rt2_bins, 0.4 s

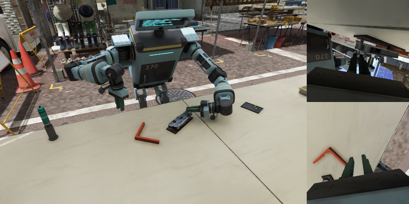R 447 -347 893, 0 -1 -100, -87 -49 1, 24. L 505 44 821, -57 -79 -23, 81 -58 -3, 8. Base. Camera 1265 -419 1413, -81 26 -52, 32 95 -3

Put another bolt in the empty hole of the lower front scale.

0 128 128 128 128 128 128 199 128 128 128 128 128 128 203 128 128 128
